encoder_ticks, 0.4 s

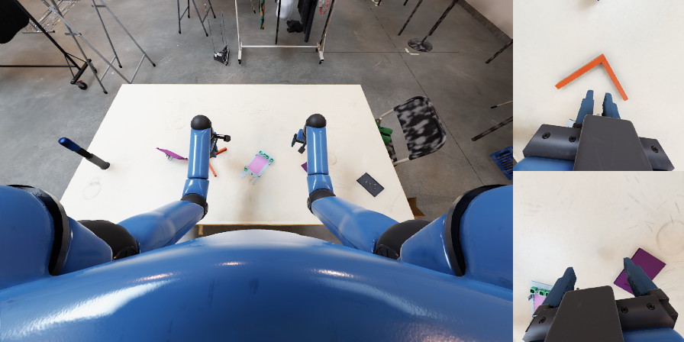R joints 3 22 81 0 -92 15, 612 -240 78, 19 -2 -98, -30 -95 -4, 90. L joints 0 20 87 0 -103 78, 567 216 84, 6 0 -100, 98 -20 6, 20. Torso joints 676. Base. Head 0 63. Camera 93 0 821, 45 0 -89, 0 -100 0
2077,2302,2972,2043,997,2216,90,2050,2276,3033,2050,874,2941,20,676,0,0,2048,2048,2768

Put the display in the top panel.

2141,2265,3005,2045,920,2456,90,2071,2282,3030,2047,879,2945,20,676,0,0,2048,2049,2768
